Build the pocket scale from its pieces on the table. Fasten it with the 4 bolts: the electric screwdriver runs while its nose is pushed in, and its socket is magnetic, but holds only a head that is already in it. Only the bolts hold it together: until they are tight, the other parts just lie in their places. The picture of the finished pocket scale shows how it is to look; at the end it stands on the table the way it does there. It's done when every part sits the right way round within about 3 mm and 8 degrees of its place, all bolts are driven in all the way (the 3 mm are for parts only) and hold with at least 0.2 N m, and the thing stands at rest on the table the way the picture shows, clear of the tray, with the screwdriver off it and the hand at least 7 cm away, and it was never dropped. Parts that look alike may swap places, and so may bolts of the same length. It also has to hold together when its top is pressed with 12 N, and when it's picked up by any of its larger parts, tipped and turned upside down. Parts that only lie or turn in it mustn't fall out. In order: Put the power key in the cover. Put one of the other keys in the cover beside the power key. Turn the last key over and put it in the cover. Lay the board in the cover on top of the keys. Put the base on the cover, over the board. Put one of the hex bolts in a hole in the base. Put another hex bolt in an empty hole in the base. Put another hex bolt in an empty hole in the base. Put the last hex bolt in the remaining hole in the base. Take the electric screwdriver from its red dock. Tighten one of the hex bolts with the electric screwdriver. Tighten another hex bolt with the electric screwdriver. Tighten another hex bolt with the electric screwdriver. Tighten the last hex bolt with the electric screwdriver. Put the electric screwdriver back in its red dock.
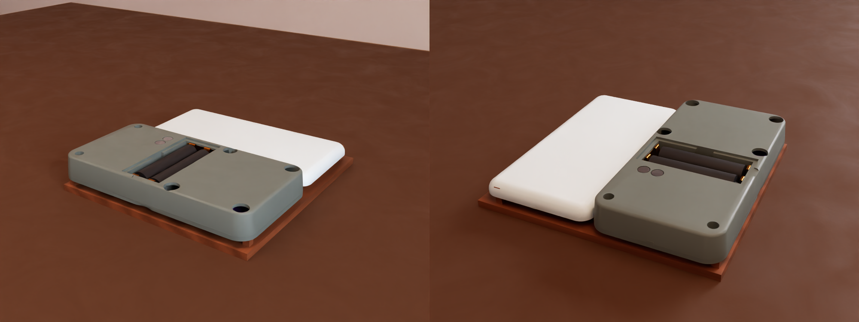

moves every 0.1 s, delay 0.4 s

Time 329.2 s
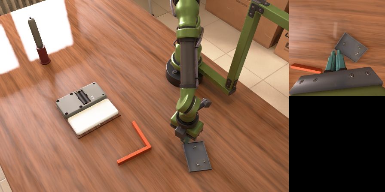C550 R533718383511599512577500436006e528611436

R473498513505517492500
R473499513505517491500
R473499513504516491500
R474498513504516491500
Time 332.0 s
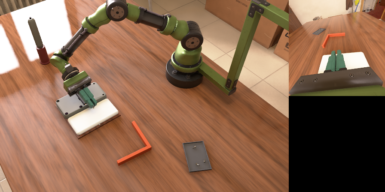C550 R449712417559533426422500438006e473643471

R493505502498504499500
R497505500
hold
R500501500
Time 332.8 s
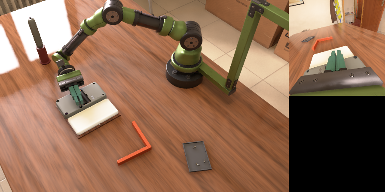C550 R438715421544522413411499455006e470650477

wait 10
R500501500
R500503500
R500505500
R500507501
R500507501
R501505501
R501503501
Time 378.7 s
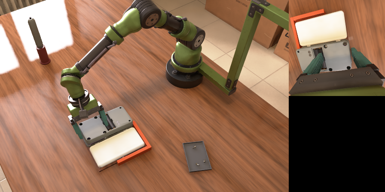C550 R453721394521595478414507449090e500625437

hold
hold
hold
hold
hold
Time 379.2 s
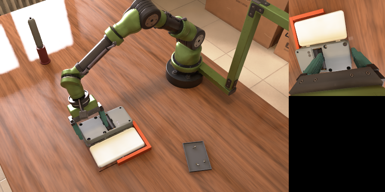C550 R453722394521595478415508449090e499626437

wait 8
R500501500499500500480
hold
hold
R500501500500500500500
hold
hold
hold
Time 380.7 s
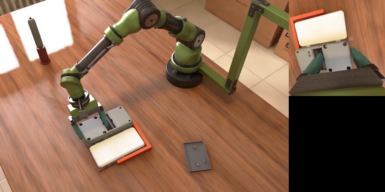C550 R453722394522595478415508449089e499626437

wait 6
R500499500
R500497500
R500493500
R500490501
R498487502502500500500
R496486503503500500500
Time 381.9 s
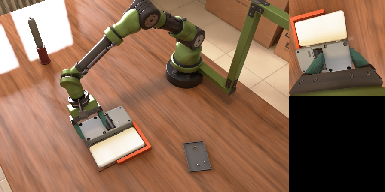C550 R453721394522595478415508449082e499625437

R495485504503500499500
R495487504503500499500
R496490504503500500500
R498494502502500500500
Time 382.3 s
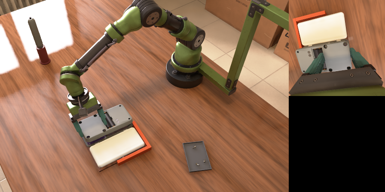C550 R452718395521595479415508449082e500624437

hold
hold
hold
hold
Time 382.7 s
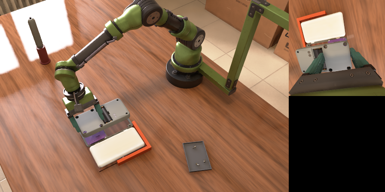C550 R450712397522596483415510449082e501624438

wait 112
R500501499
R501503498
R504506495
R505509493501500500500
R505511493
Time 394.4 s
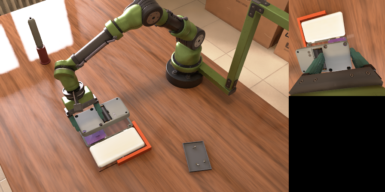C550 R450712397522596483415510449082e501624438

R504511494
R503510496
R502509499
R501506500
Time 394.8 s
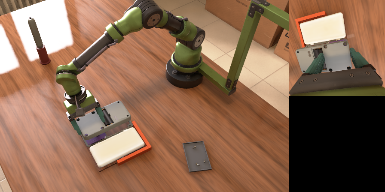C550 R452716394522596484414511449082e501625435

R500504500
R500503500
hold
R500501500
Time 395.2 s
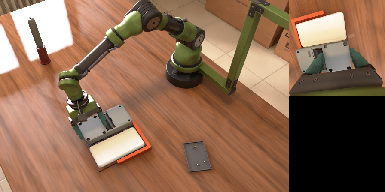C550 R453720393522596484415511449082e500627434

R500501500
R500502500
hold
hold
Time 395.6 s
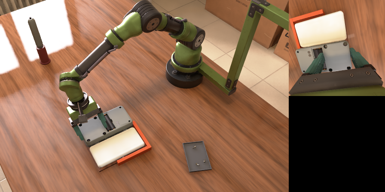C550 R453721393522596484414511449082e500627434

R500500500
hold
hold
hold
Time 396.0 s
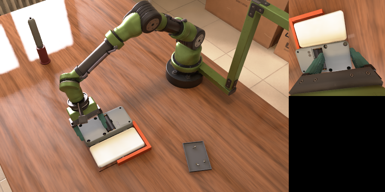C550 R453722393522596484415511449082e500627434

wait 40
R500500500
R500501500
hold
R499501500
R499501499
R500501499
R500501500
R501501501
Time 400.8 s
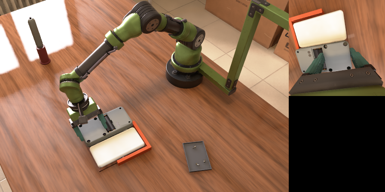C550 R453722393522596484415511449082e500627434

hold
R502501500
R502501500500500500500
hold
